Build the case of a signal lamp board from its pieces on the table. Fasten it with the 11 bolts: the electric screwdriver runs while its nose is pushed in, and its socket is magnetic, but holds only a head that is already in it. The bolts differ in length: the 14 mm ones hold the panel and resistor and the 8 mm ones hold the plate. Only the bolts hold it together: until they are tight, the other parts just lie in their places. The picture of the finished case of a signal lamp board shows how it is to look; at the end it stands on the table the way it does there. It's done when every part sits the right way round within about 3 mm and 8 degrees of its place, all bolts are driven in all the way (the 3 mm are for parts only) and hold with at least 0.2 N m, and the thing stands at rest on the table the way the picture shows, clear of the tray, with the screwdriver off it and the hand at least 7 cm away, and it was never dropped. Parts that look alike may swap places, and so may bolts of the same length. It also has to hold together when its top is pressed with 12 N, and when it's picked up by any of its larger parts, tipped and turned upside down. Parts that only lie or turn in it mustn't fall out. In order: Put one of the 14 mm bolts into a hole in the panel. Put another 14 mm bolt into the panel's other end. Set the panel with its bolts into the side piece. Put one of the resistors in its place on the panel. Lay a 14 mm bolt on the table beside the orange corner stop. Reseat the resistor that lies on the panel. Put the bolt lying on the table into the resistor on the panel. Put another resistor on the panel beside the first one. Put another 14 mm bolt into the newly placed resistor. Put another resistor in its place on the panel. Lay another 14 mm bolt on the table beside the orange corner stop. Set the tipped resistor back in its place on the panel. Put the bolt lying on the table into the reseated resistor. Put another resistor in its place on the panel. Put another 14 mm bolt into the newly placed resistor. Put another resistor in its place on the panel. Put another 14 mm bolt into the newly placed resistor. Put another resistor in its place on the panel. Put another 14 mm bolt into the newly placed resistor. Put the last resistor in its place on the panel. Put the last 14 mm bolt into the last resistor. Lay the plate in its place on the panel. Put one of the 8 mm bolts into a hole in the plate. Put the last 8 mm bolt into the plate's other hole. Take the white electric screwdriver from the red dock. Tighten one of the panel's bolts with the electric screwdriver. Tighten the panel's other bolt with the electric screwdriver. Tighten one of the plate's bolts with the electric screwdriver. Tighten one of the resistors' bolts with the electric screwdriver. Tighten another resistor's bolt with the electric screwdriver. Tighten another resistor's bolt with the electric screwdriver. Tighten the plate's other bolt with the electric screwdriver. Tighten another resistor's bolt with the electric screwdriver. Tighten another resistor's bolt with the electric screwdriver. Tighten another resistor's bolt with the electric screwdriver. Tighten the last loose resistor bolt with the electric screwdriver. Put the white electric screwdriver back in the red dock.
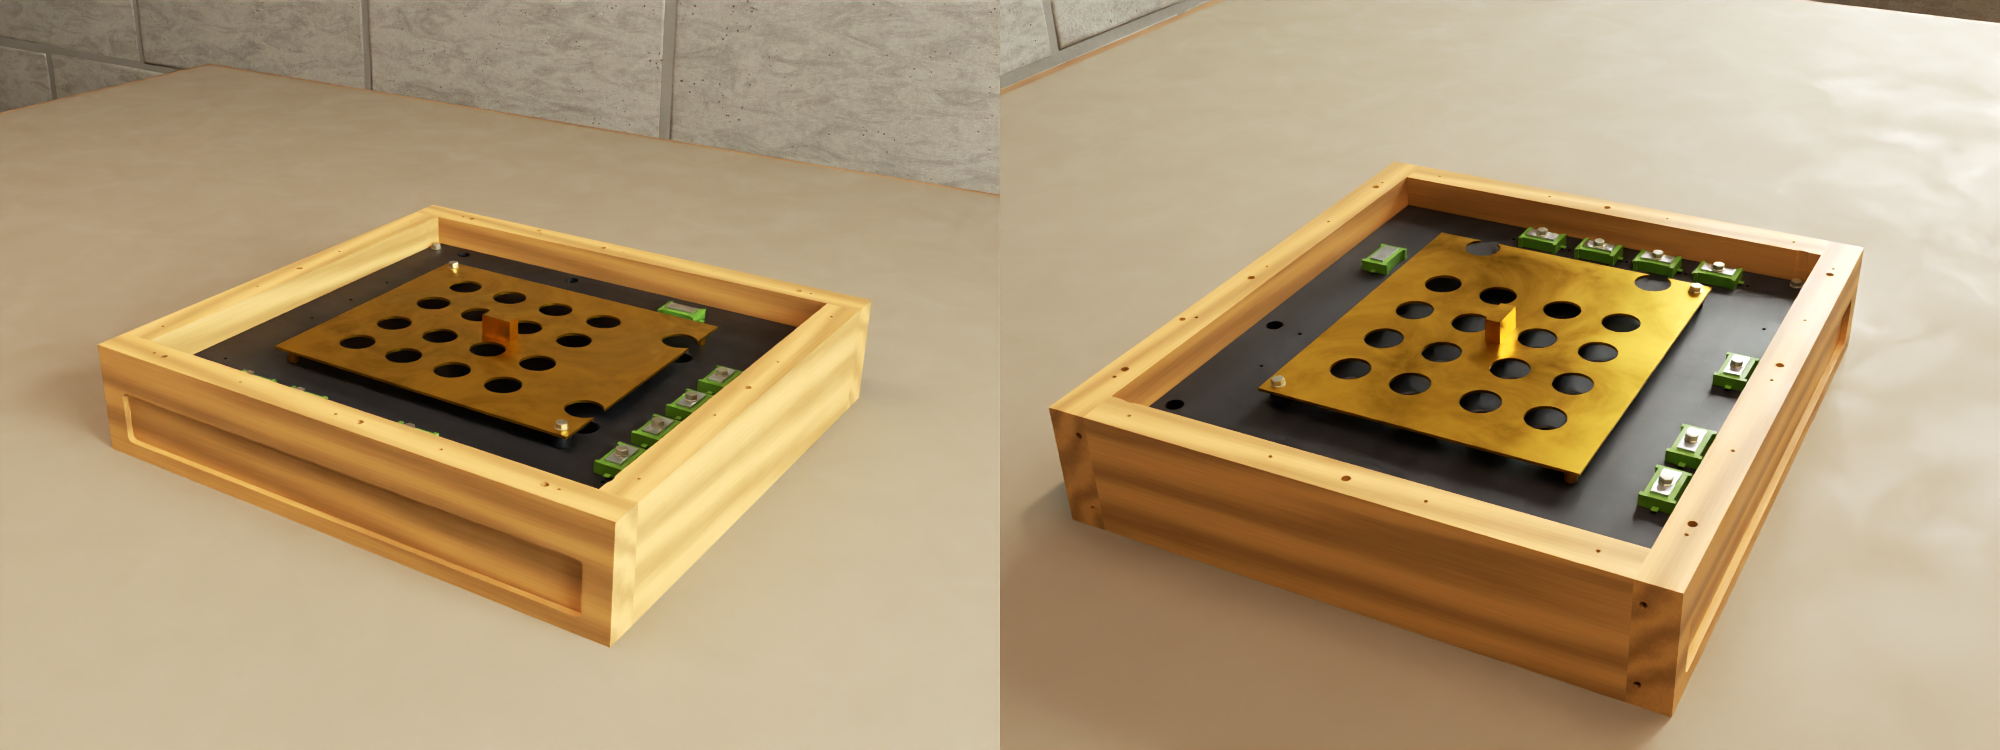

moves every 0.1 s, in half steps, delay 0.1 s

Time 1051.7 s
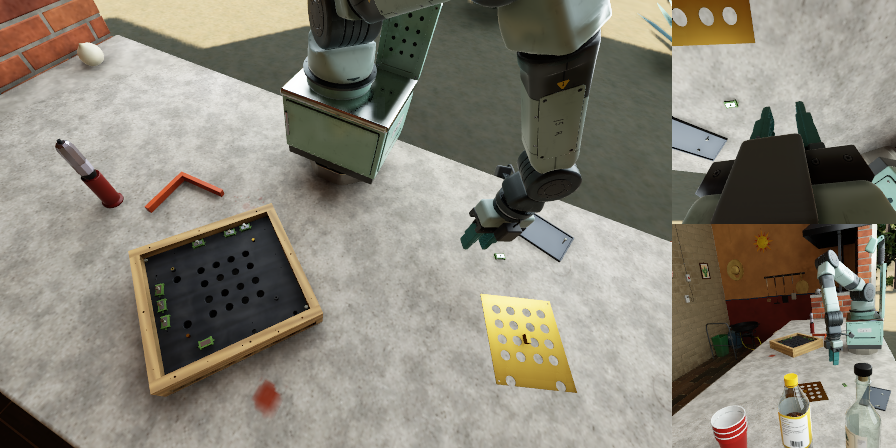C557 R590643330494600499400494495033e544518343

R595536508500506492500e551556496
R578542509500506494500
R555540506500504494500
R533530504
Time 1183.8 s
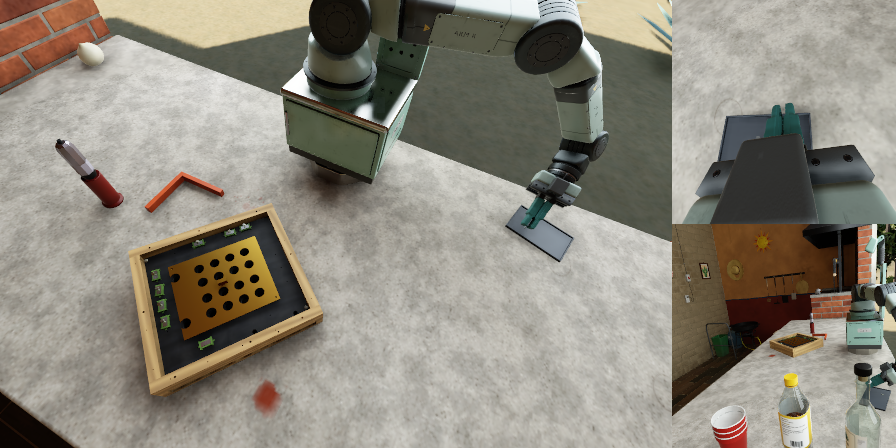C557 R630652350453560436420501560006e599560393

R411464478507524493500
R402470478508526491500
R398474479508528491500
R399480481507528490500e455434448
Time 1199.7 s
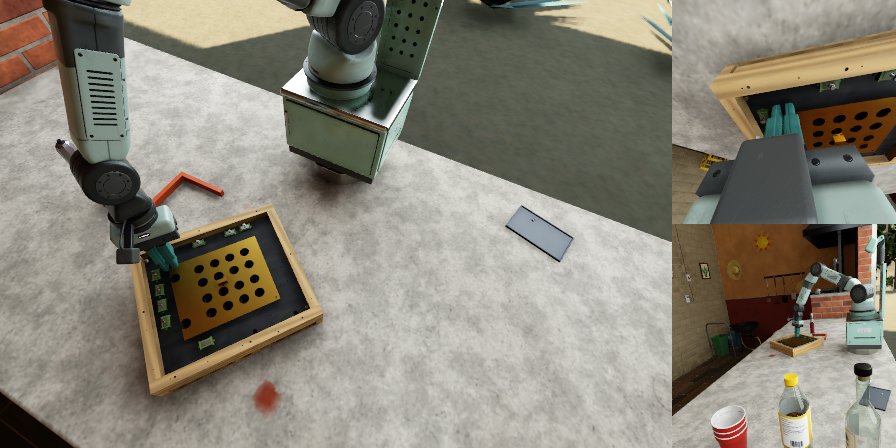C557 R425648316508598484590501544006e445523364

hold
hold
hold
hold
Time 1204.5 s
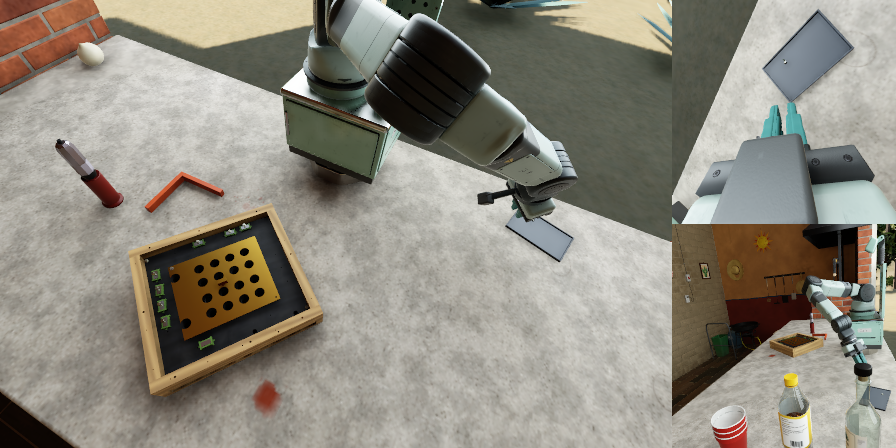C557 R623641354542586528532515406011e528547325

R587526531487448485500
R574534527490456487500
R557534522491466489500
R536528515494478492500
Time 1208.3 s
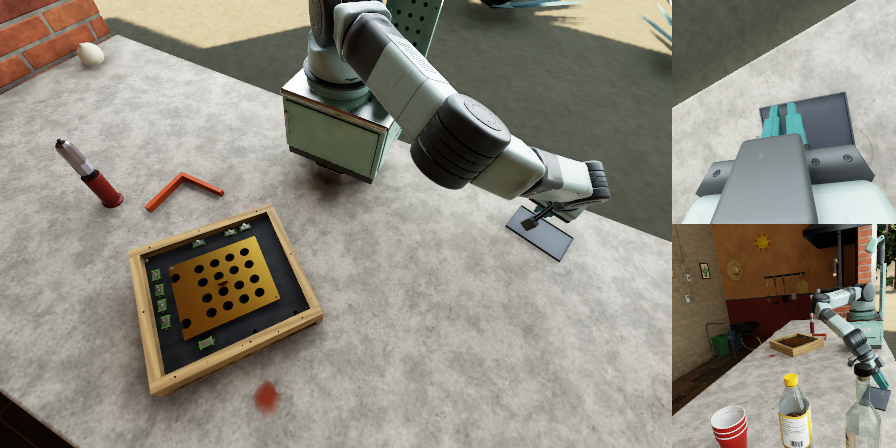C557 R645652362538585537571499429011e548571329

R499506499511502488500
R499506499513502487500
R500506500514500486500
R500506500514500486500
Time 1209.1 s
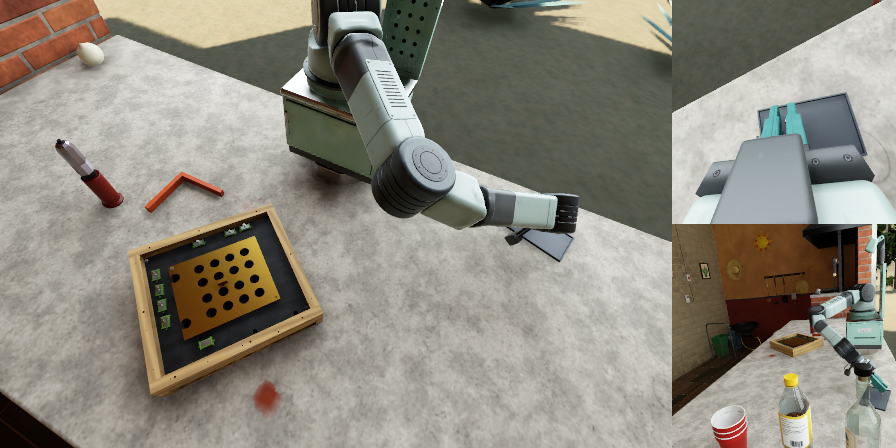C557 R645654361553568550570499428011e537589327

R499506501511502488500e483528503
R500506500508502491500
R501504499504500496500e496506501
R500506500503500497500
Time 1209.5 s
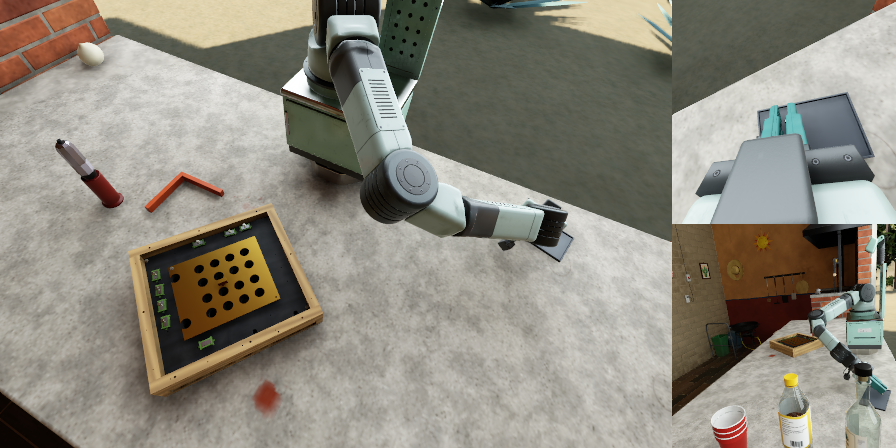C557 R644655361558560555569499428011e533596328

Re501496499
R500504500501500499500
R500504500e504494499
R499506499
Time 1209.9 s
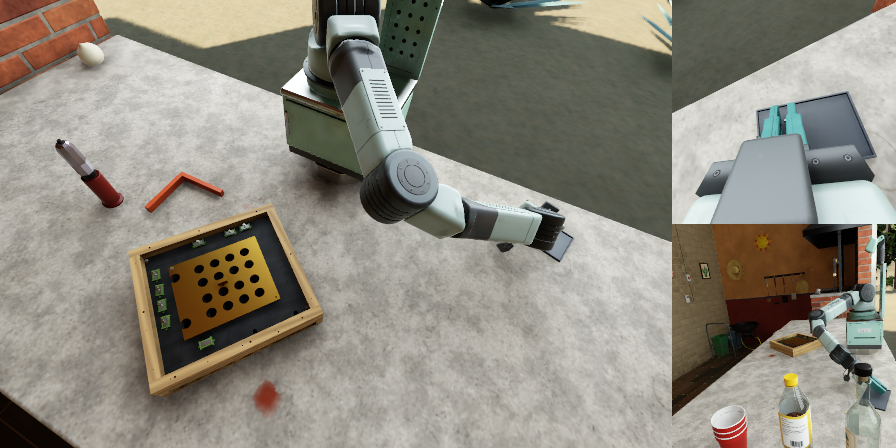C557 R644656361559559555569499428011e533596328

R499504499
R500504500
R500506500
R500506500
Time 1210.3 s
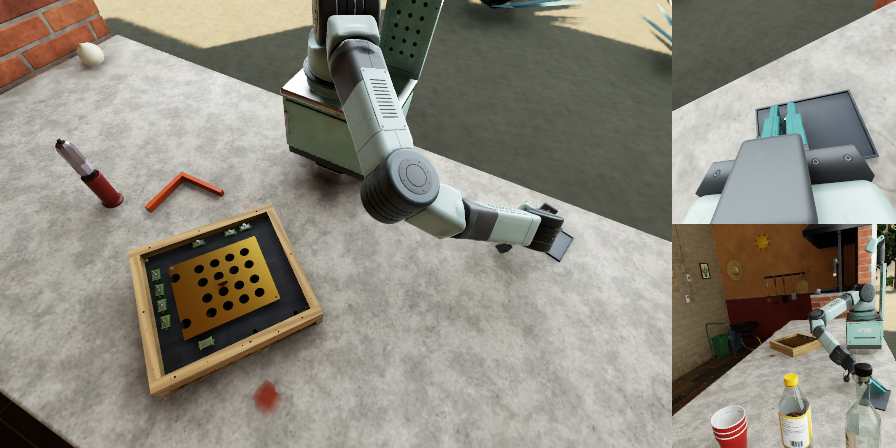C557 R644657361559559555569499428011e533596328

R500506500
R500506500
R500500500
hold
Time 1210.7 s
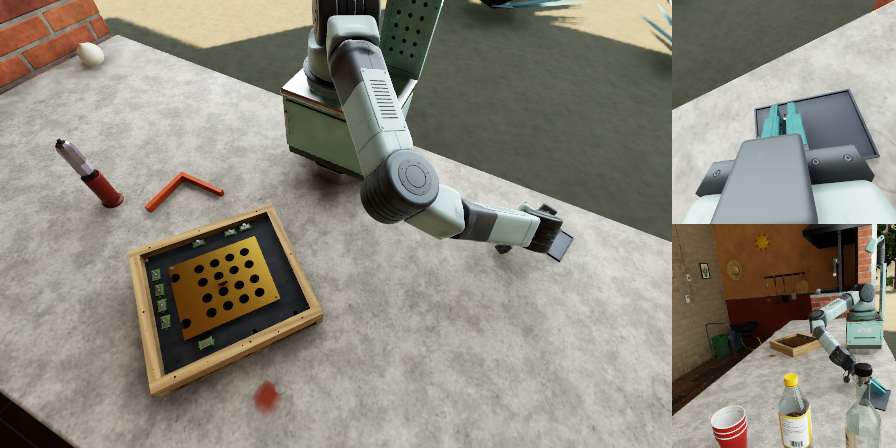C557 R644658361559558555569499428011e533596329

hold
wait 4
R499500501
hold
hold
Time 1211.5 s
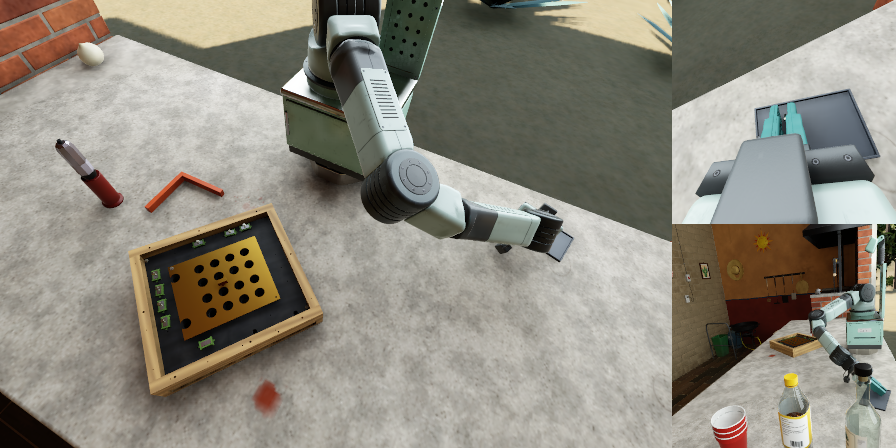C557 R644658361559559555569499428011e533596329

R500500500500500500489
hold
hold
hold
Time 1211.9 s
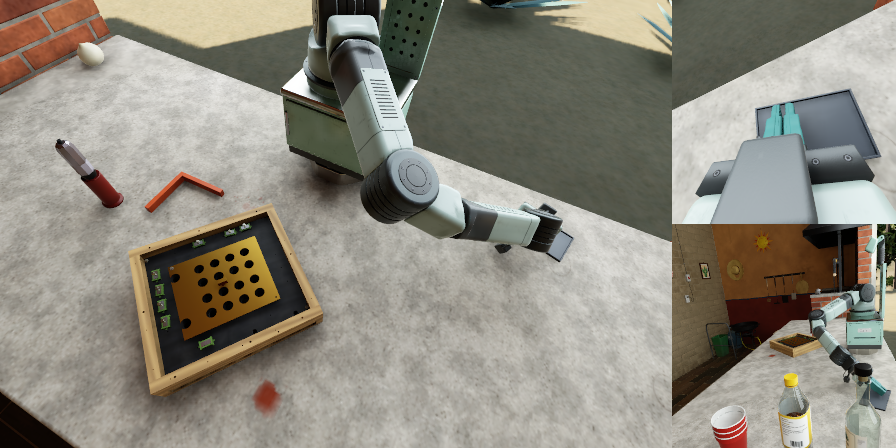C557 R644658361559559555569499428006e533596329

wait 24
R500496500
R499484499
R494468494499502501500
R480452486497506503500
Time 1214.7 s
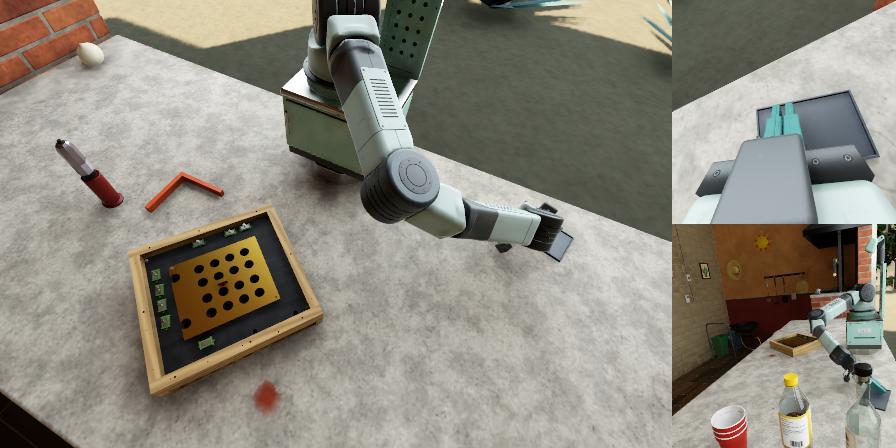C557 R644656361559559555569499428006e533595328

R461444477496508504500
R439448463492514506500
R421458455489518509500
R411466448489520512500
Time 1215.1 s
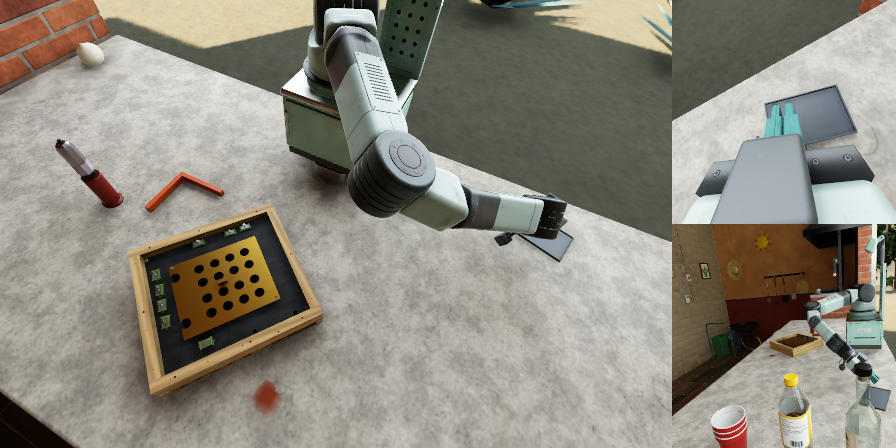C557 R636646356561563548564498423006e524580323

R409476448487520513500
R404480446487520513500
R403484448489520514500e437408511
R406488451492520514500
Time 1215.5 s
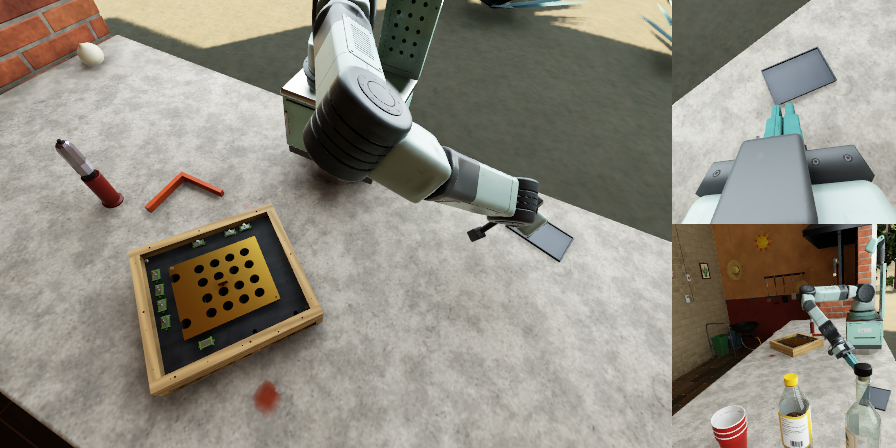C557 R616639345562572532551495414006e509557321

R403488448492520514500
R402490452492520514500
R402492455492520514500
R402494455493520516500
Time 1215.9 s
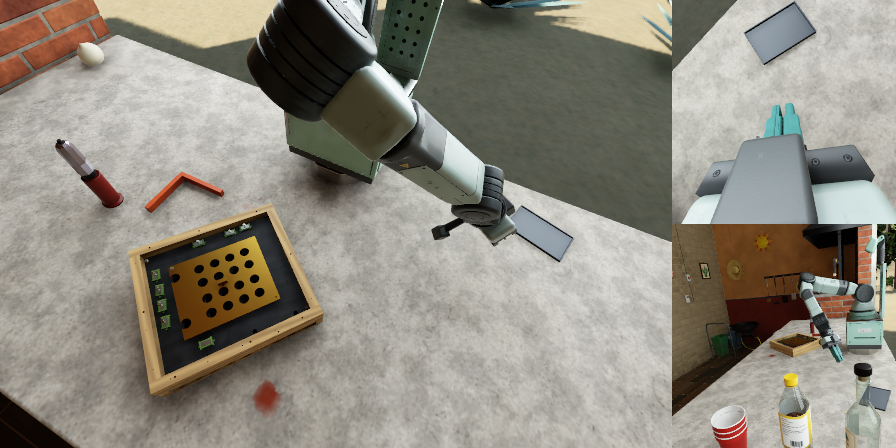C557 R594637334558580518537494407006e497539326

R400494456495520517500
R397496457495520517500
R397496459495520517500
R398498462497520517500
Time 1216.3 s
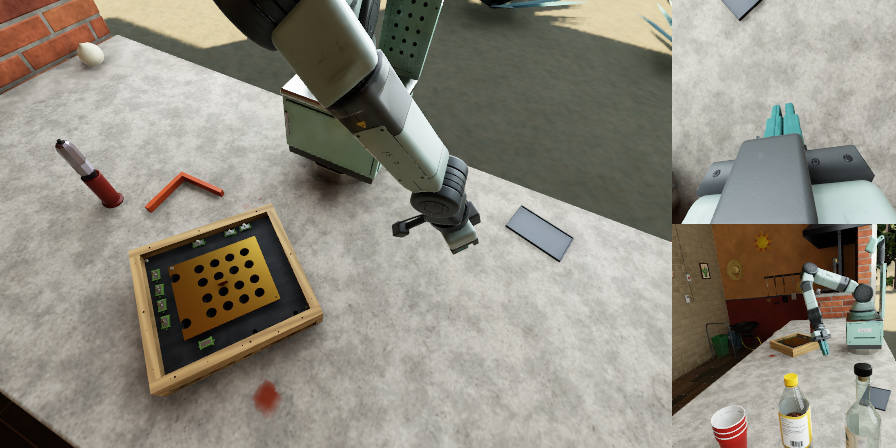C557 R572635324549587505523493403006e488526333

R398498462497520517500
R396500464499520518500
R398500465500520517500
R393502466500520517500
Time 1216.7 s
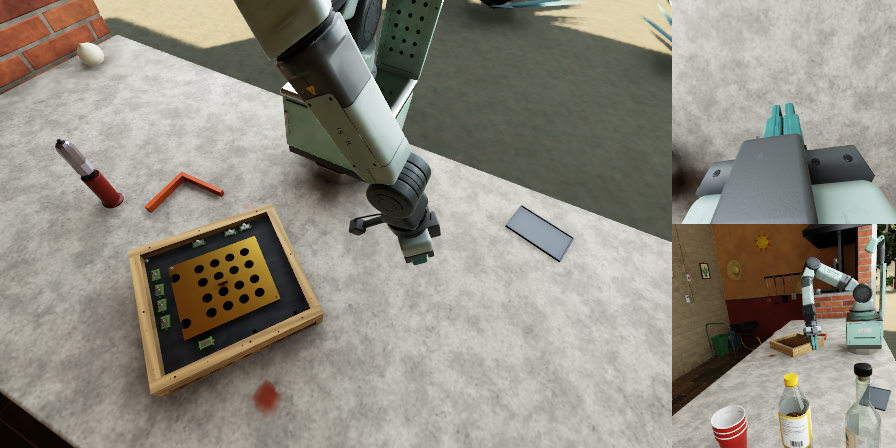C557 R549635316538593497509493401006e480518341

R393504466502520518500
R393504466503520517500e465496522
R393504469503520517500
R395506471503520517500
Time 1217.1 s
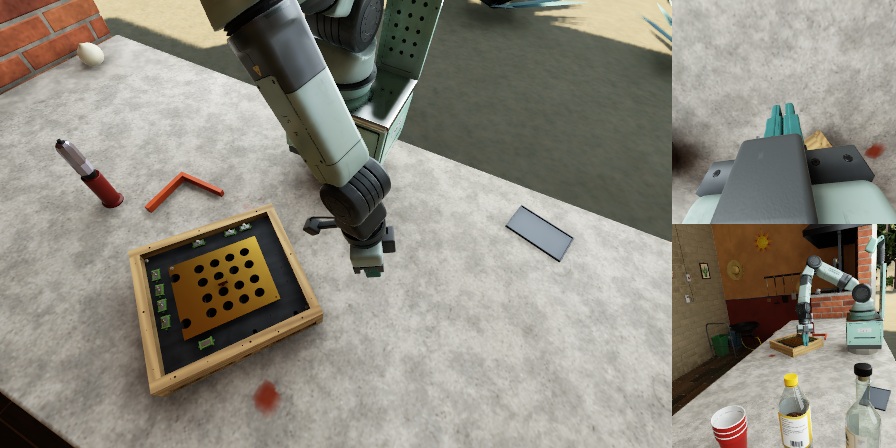C557 R525636309525597494494495400006e472516346

R392508471505520518500
R396512475506520517500
R399514478507520515500e473516505
R409516479507518513500
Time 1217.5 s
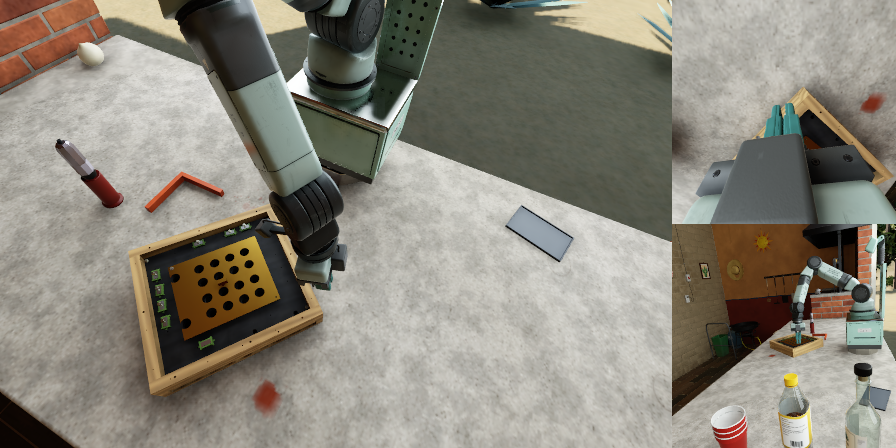C557 R502637302511599494479497402006e466516349

R426518484506514511500
R453516491503508508500
R473516493501504504500
R487510496501502501500
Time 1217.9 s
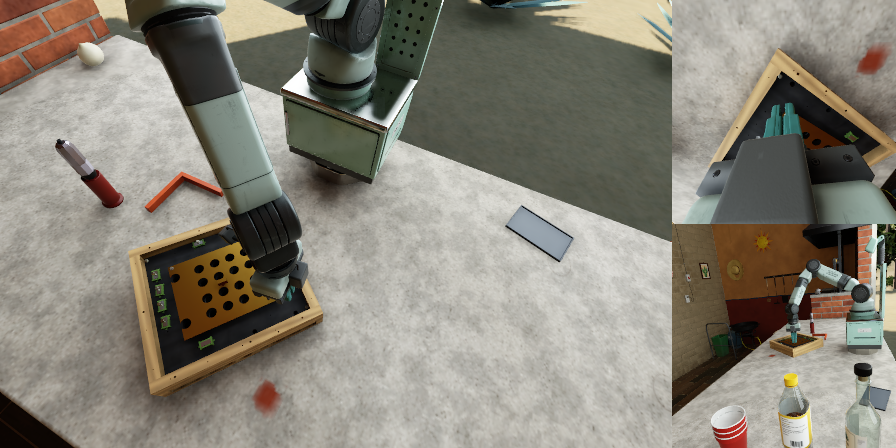C557 R486641299503600498469499405006e462521349

R494504497
hold
hold
hold
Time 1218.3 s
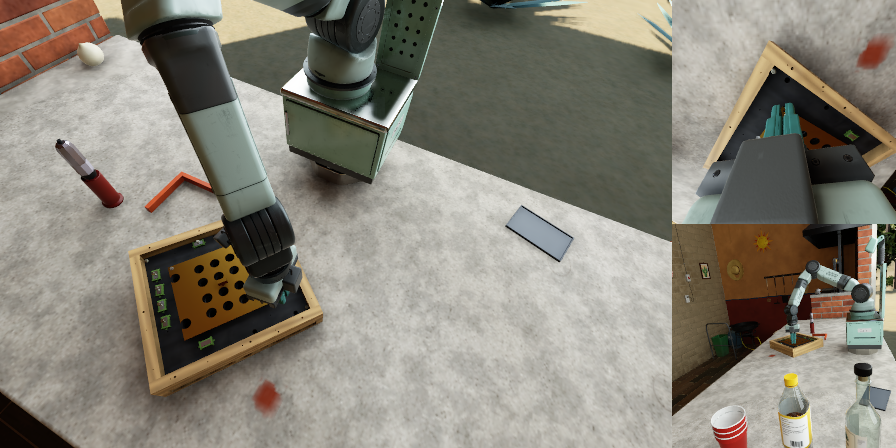C557 R484642298502600499468499405006e462522348

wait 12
R499504501
R497508503
R499510504
R500510503
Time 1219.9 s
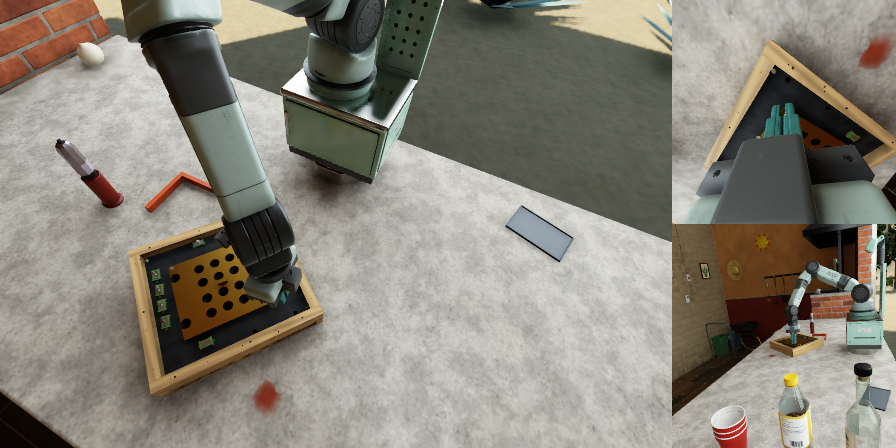C557 R483644299502600499468499405006e461523348

R499510501
R499510501
R500508500
R500506500
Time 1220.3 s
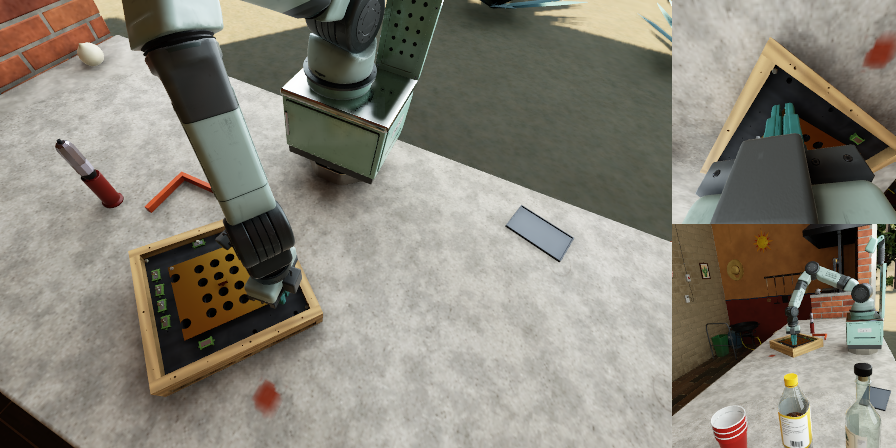C557 R483646299503600499468500405006e461524347

R500506500
R500504500
R500500500
hold
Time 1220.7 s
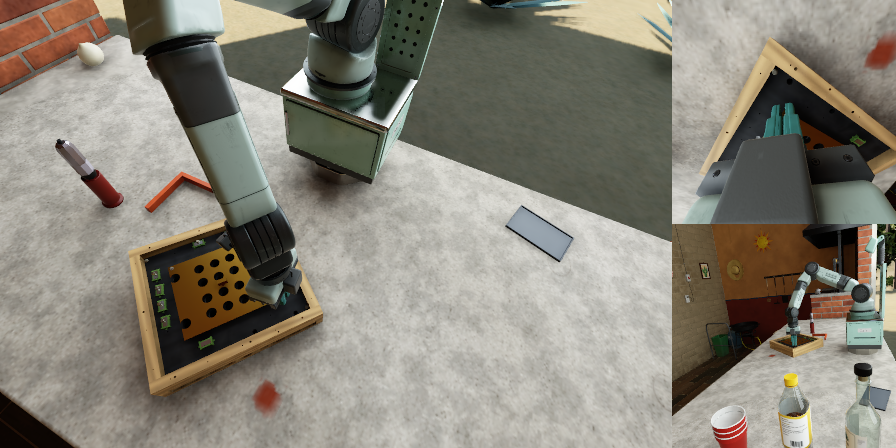C557 R483647299502600499468499405006e462524347

hold
hold
hold
hold
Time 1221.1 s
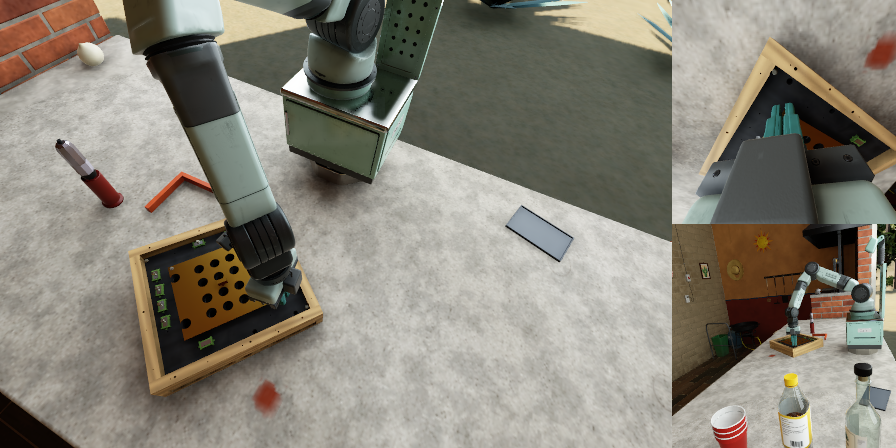C557 R483647299502600499468499405006e462524347

hold
hold
hold
R501498499
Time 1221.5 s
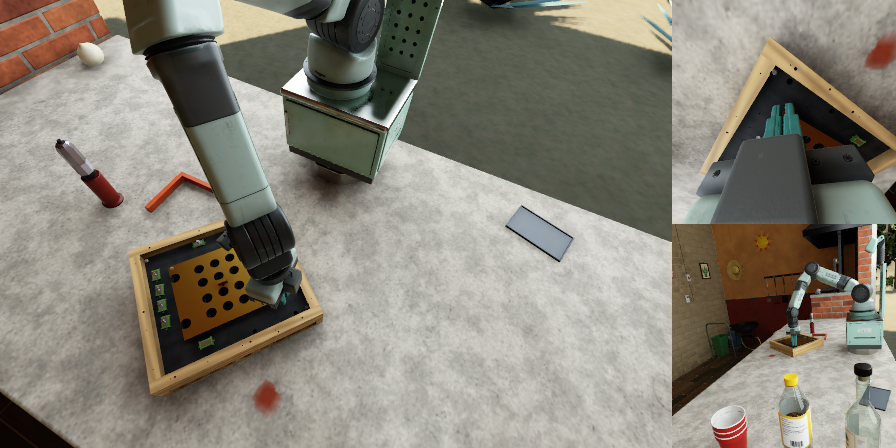C557 R483647299502600499468499405006e462524347

R501494499
R500490500
R500488500
R500486500
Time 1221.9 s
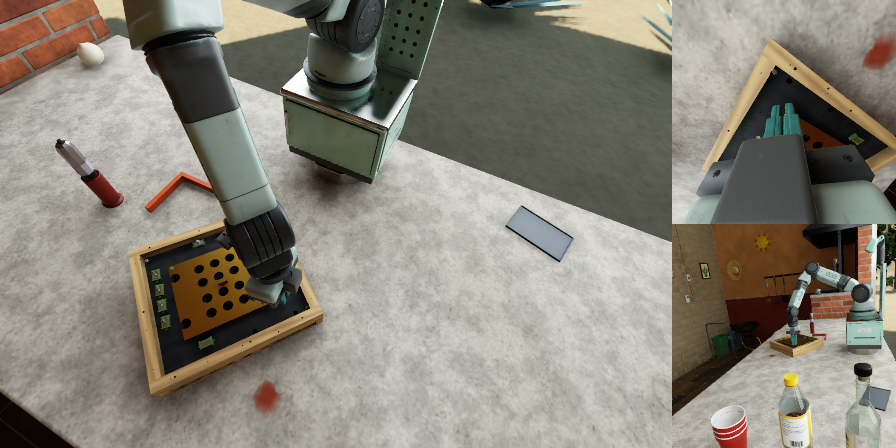C557 R484645299502600499468499405006e462524347

R500488500
R500492500500502500500
hold
hold
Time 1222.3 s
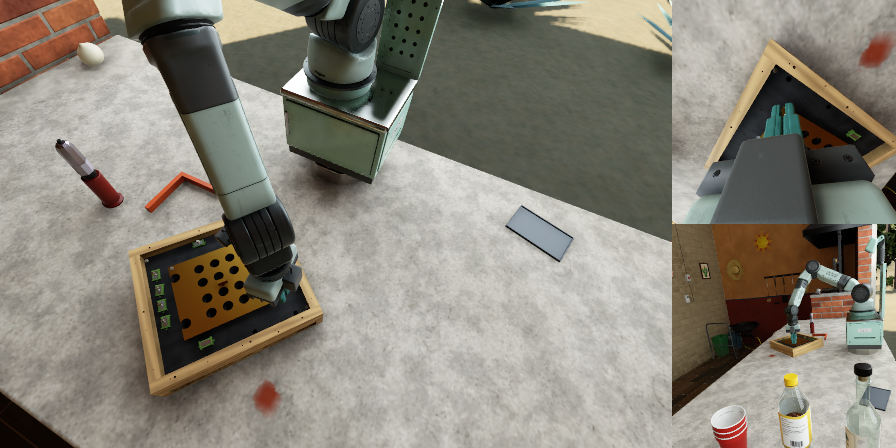C557 R484643299502600499468499405006e462522348

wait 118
R500502500
R499506501
R499508501
R500508500
R500508500
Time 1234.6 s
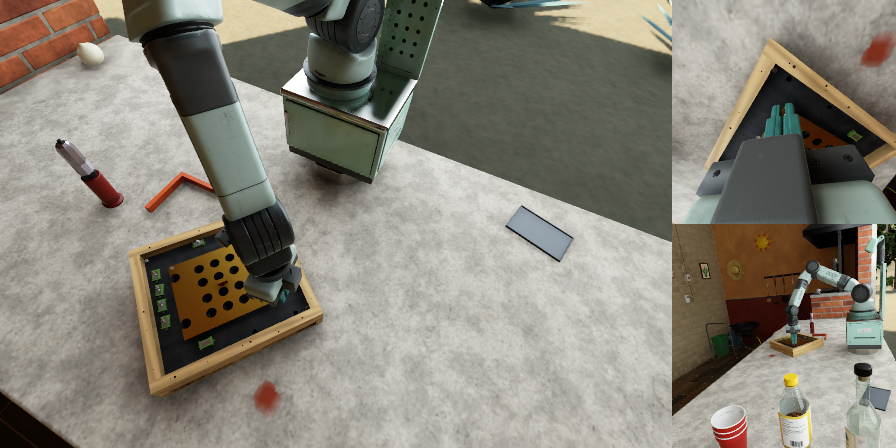C557 R483644299502600498468499405006e462522348

R500508500
R500508500
R499508499
R499506499
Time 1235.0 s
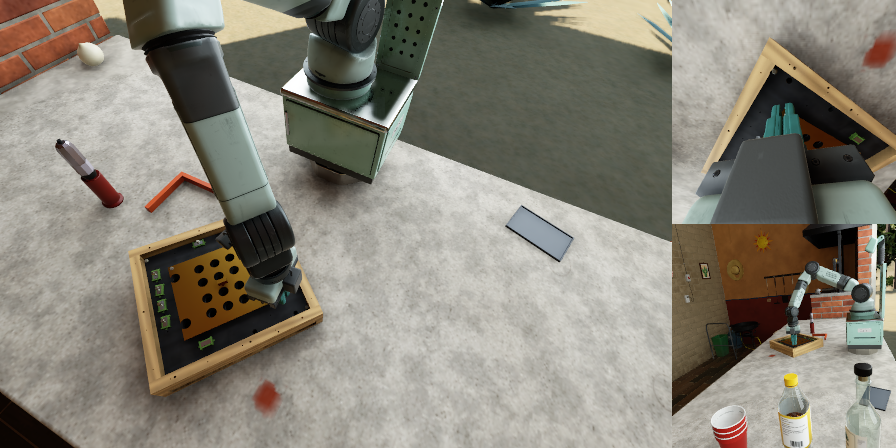C557 R483646299502600499468499405006e462524347

R500504500
R499504501
hold
hold
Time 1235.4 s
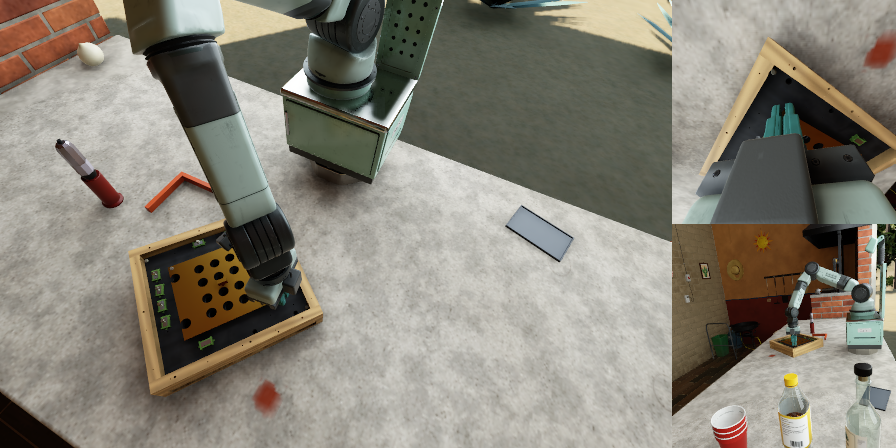C557 R483647299502600498468499405006e462524347

R499504501
R497504503
hold
R499504501503500506500
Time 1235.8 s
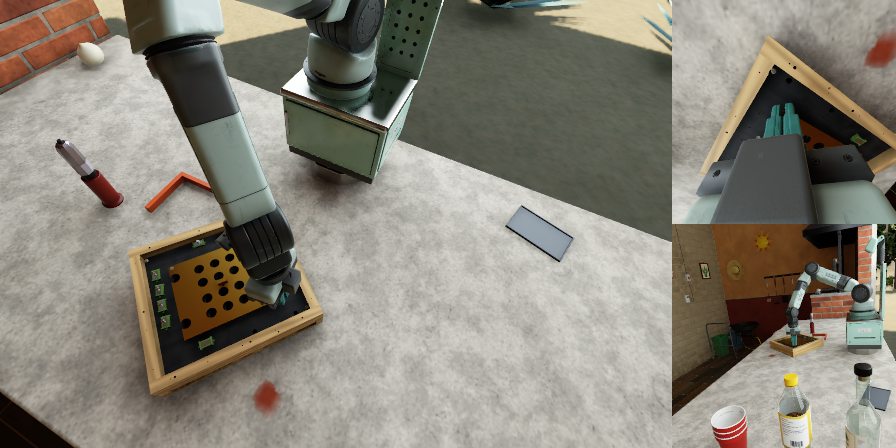C557 R483647299502600499468499405006e462524347

R500502500504500513500
R500504500507500521500
R501504499509500525500
R501502499509500525500
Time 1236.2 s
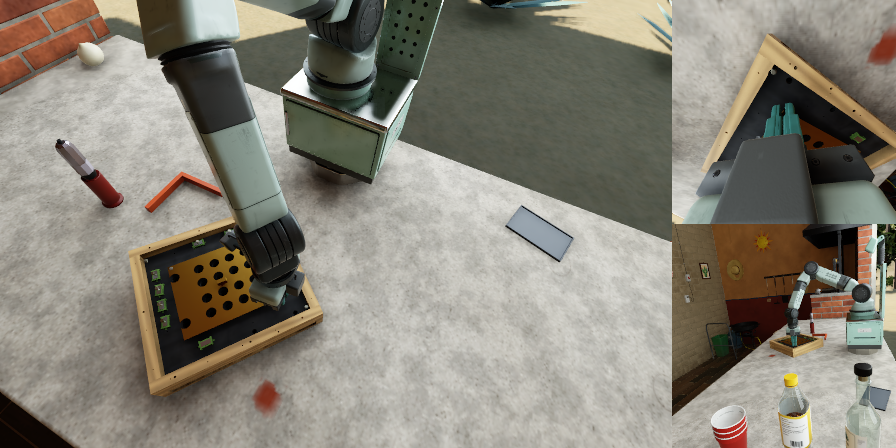C557 R483648300493600502468500405006e468524343

R504502499507500521500
R504502499503500514500
R501502499
hold
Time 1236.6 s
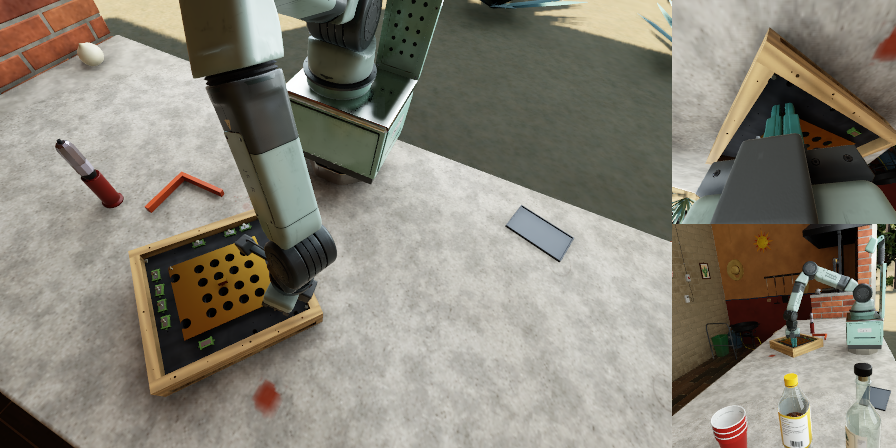C557 R483648299478597507468499405006e478524338

hold
hold
hold
hold
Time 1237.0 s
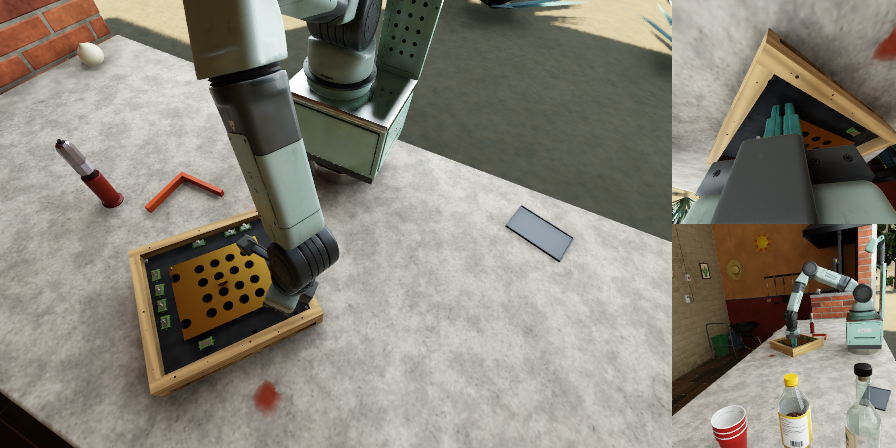C557 R483648299478597507468499405006e478524337

hold
hold
hold
hold
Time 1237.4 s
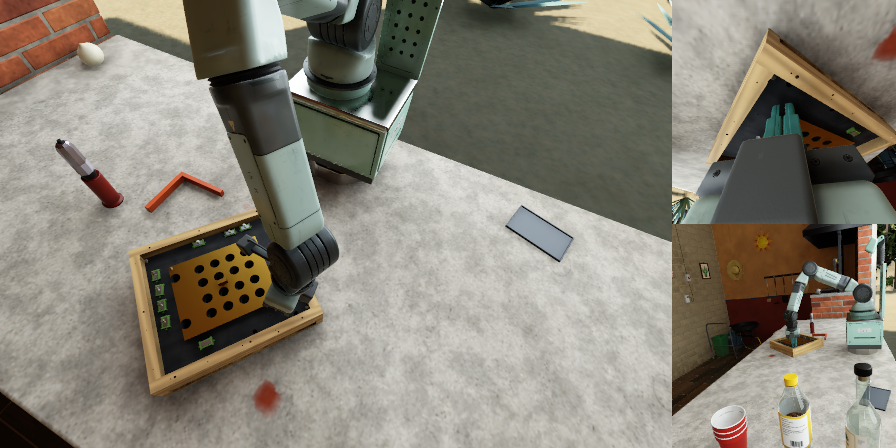C557 R483648299478597507468499405006e478524337

hold
hold
hold
hold
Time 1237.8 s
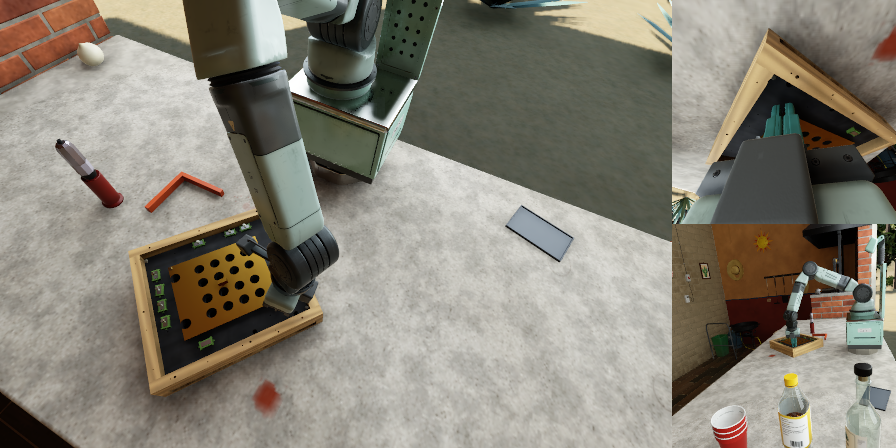C557 R483648299478597507468499405006e478524337

hold
hold
hold
hold
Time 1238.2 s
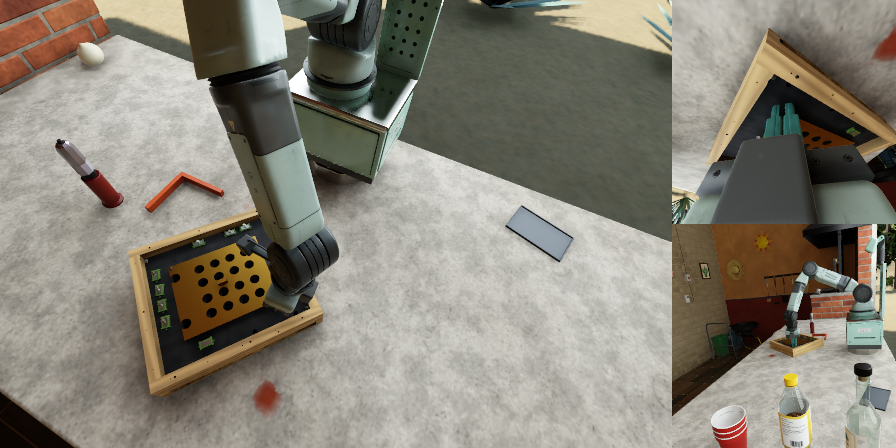C557 R483648299478597507468499405006e478524337

hold
hold
hold
hold
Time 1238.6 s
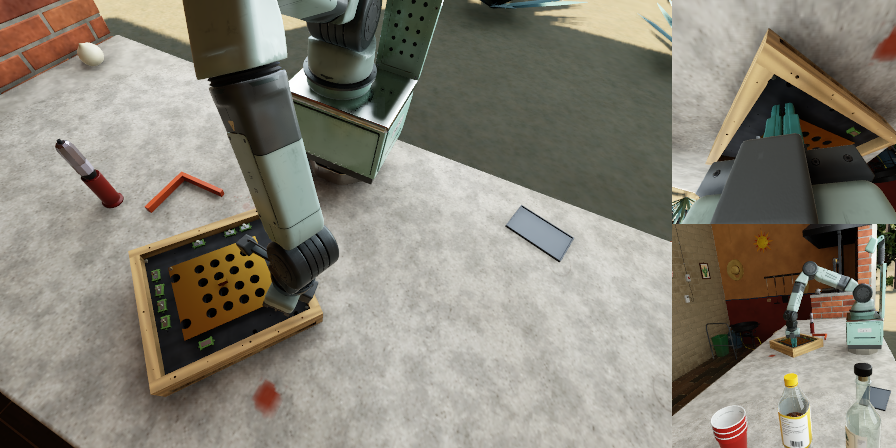C557 R483648299478597507468499405006e478524337

hold
hold
hold
hold
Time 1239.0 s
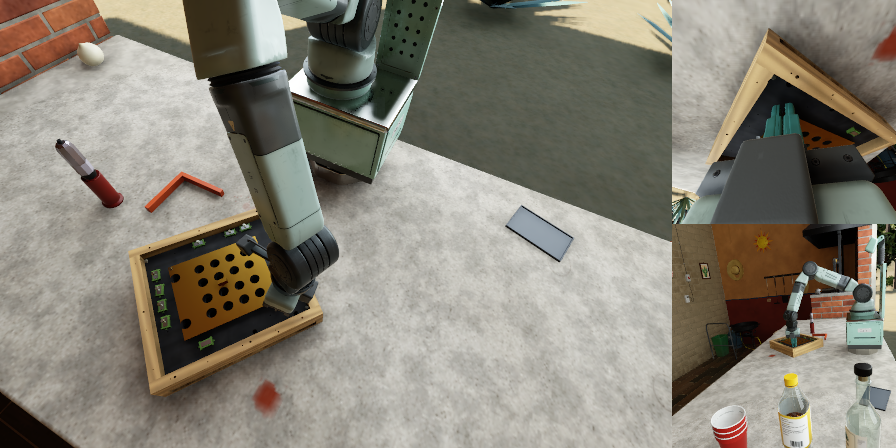C557 R483648299478597507468499405006e478524337

hold
hold
hold
hold
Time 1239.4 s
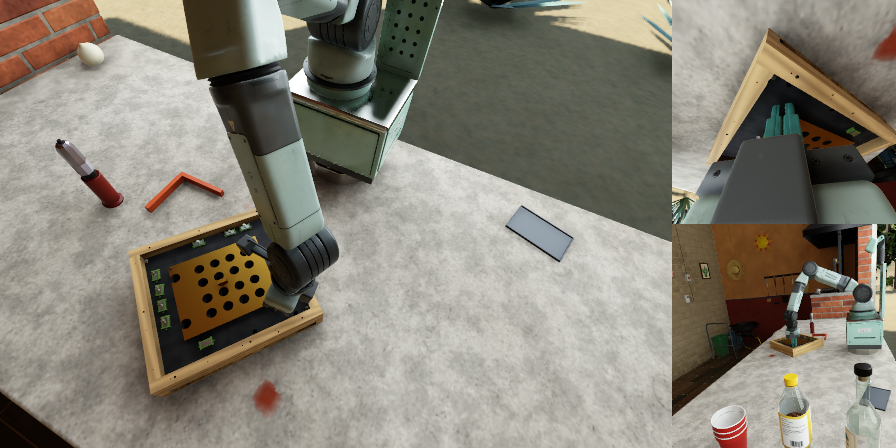C557 R483648299478597507468499405006e478524337

hold
hold
hold
hold
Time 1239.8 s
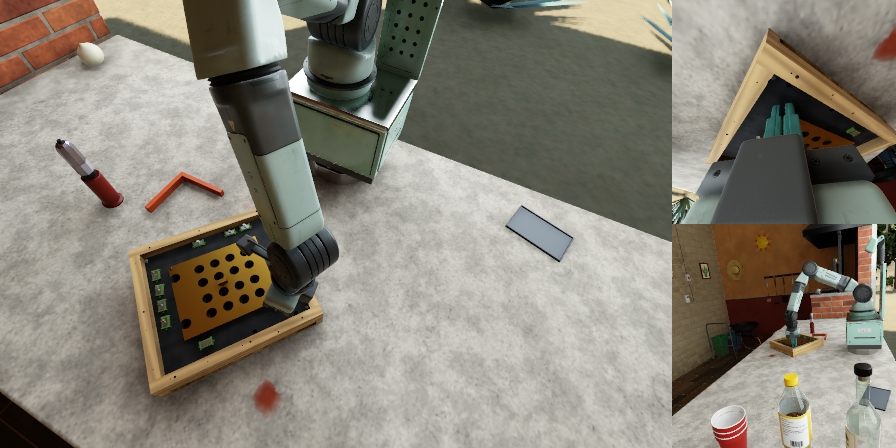C557 R483648299478597507468499405006e478524337

hold
hold
hold
hold
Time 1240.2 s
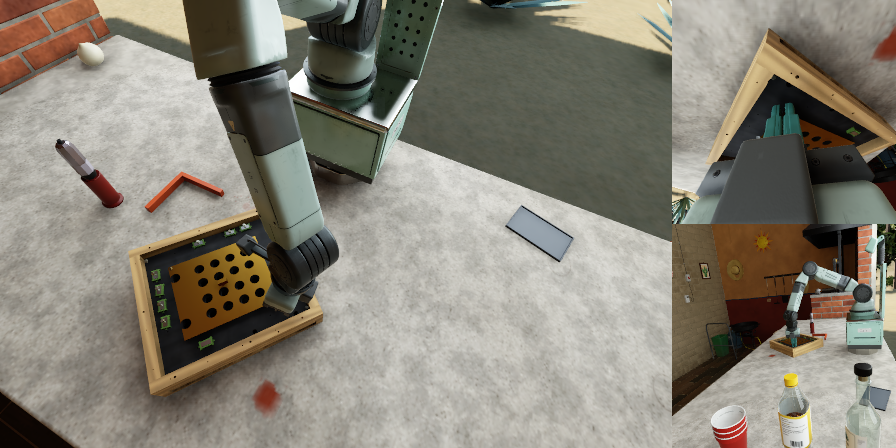C557 R483648299478597507468499405006e478524337

hold
hold
hold
hold
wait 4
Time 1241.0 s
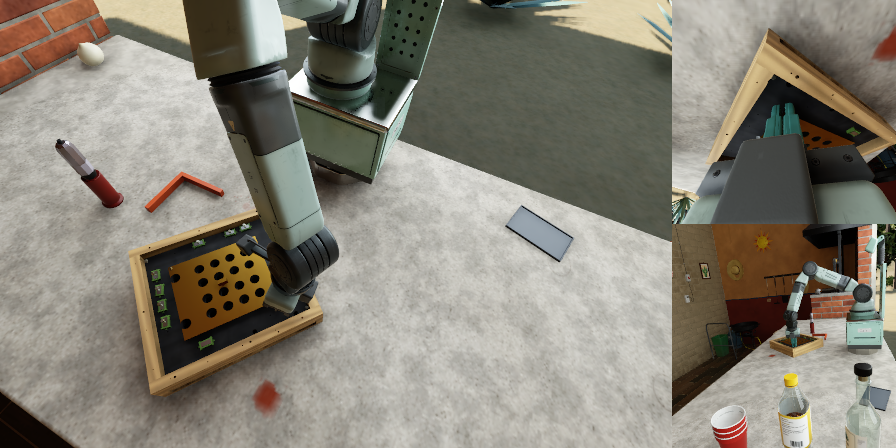C557 R483648299478597507468499405006e478524337

hold
hold
hold
hold
hold
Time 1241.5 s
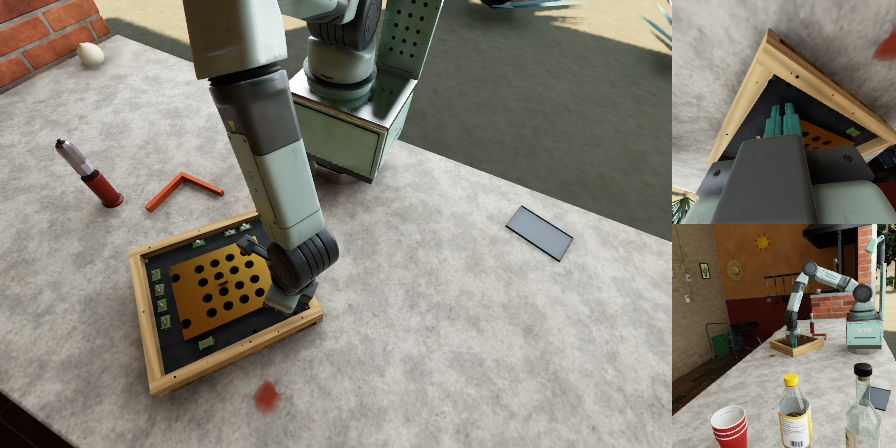C557 R483648299478597507468499405006e478524337

hold
hold
hold
hold
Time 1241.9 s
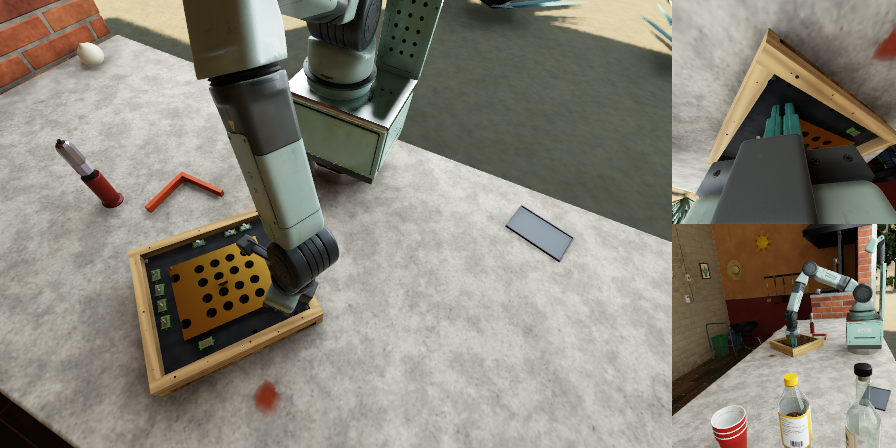C557 R483648299478597507468499405006e478524337

hold
hold
hold
hold
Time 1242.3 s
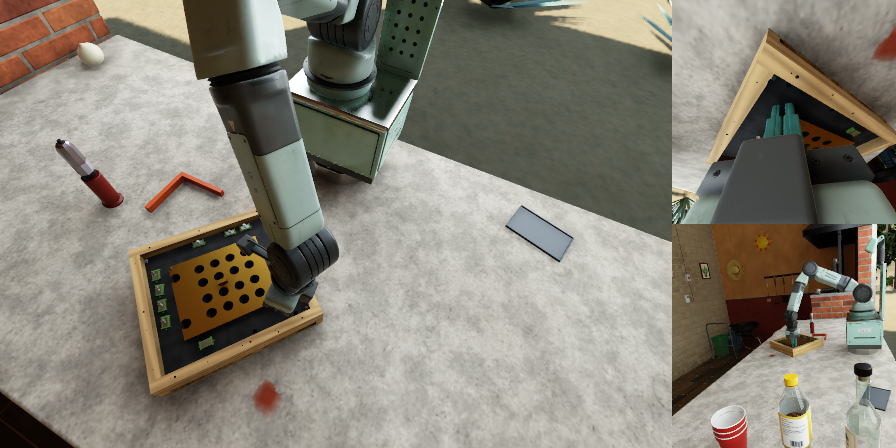C557 R483648299478597507468499405006e478524337

hold
hold
hold
hold
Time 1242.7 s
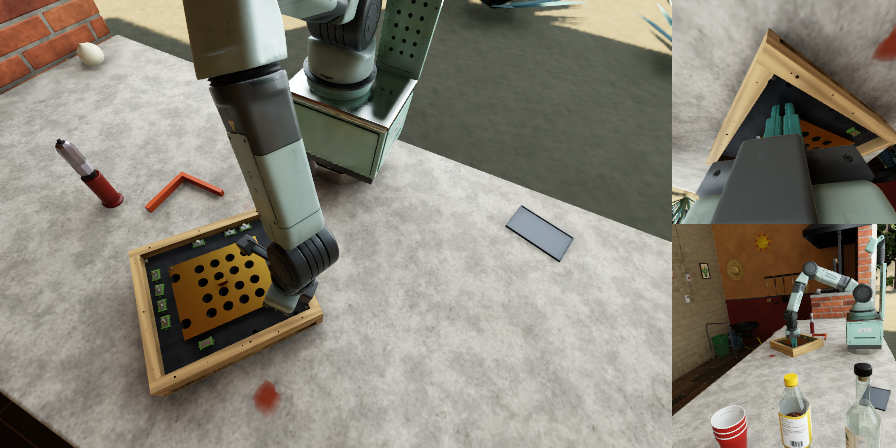C557 R483648299478597507468499405006e478524337

hold
hold
hold
hold
